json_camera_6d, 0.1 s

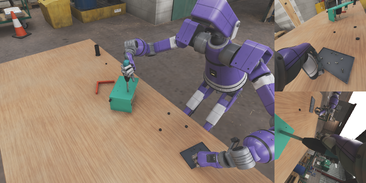R -94 -86 986, -68 68 -26, 68 48 -55, 0, tips 64 97 78, 21 39 87, 5 32 79, -11 24 60. L 309 336 866, 6 56 83, 99 10 -14, 0, tips 18 -36 106, 18 -59 108, 7 -43 74, -10 -40 66. Base. Camera 845, 0 -76 -65
{"right": {"position": [-0.094, -0.086, 0.986], "rotation": [0.250, 0.555, 0.794, 0.685, 0.478, -0.550], "gripper": 0.000, "thumb": [0.064, 0.097, 0.078], "index": [0.021, 0.039, 0.087], "middle": [0.005, 0.032, 0.079], "ring": [-0.011, 0.024, 0.060]}, "left": {"position": [0.309, 0.336, 0.866], "rotation": [0.159, -0.825, 0.543, 0.986, 0.101, -0.136], "gripper": 0.000, "thumb": [0.018, -0.036, 0.106], "index": [0.018, -0.059, 0.108], "middle": [0.007, -0.043, 0.074], "ring": [-0.010, -0.040, 0.066]}, "base": [0.000, 0.000, 0.000]}

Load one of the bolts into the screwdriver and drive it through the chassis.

{"right": {"position": [-0.094, -0.084, 0.988], "rotation": [0.252, 0.554, 0.794, 0.685, 0.478, -0.550], "gripper": 0.000, "thumb": [0.064, 0.095, 0.080], "index": [0.021, 0.038, 0.079], "middle": [0.005, 0.034, 0.071], "ring": [-0.011, 0.027, 0.054]}, "left": {"position": [0.308, 0.336, 0.866], "rotation": [0.159, -0.825, 0.543, 0.986, 0.100, -0.136], "gripper": 0.001, "thumb": [0.018, -0.036, 0.106], "index": [0.018, -0.058, 0.108], "middle": [0.007, -0.044, 0.073], "ring": [-0.010, -0.040, 0.065]}, "base": [0.000, 0.000, 0.000]}
